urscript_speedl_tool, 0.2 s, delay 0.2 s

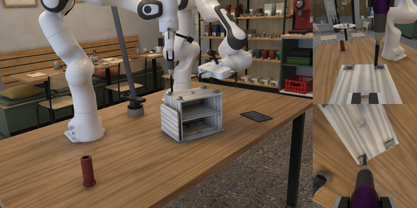R 53 198 1382, 1 100 0, -7 0 -100, 36. L 202 306 1410, -90 16 -40, -41 0 91, 10. Camera 1343, -2 30 96, 100 6 0

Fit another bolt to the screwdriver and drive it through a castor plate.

speedl(in_tool([-0.002, 0.002, 0.009, 0.00, 0.00, 0.00]), a=5) # right
rq_move(170) # right
speedl(in_tool([0.000, 0.000, 0.000, 0.00, 0.00, 0.00]), a=5) # left
rq_move(224) # left
